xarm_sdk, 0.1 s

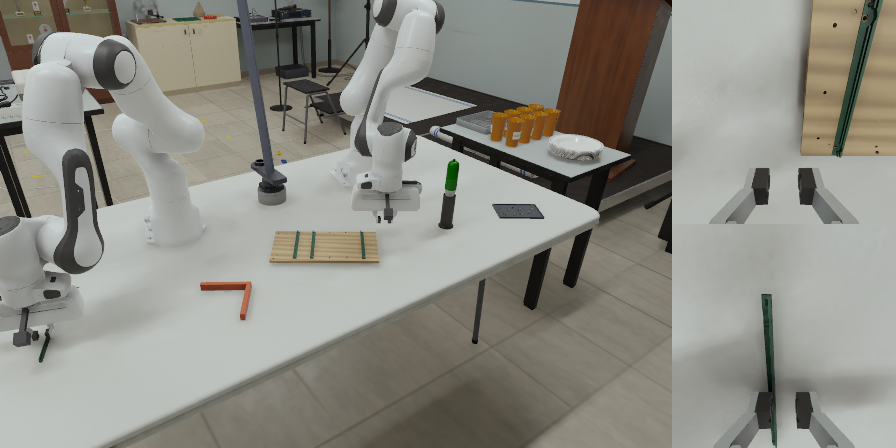R 354 -765 19, 0 -1 -100, -30 -95 1, 18. L 440 152 77, 0 -1 -100, -55 -83 0, 22. Camera 1429 -676 786, -73 48 -49, 55 83 0
right.set_servo_cartesian([354.1, -764.6, 19.1, 179.6, -0.2, -17.7])
right.set_gripper_position(186)
left.set_servo_cartesian([439.8, 152.4, 77.4, 179.8, -0.3, -33.7])
left.set_gripper_position(230)

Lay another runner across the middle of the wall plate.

right.set_servo_cartesian([350.9, -772.1, 19.6, 179.6, -0.2, -17.7])
left.set_servo_cartesian([439.8, 152.6, 77.4, 179.8, -0.2, -33.7])
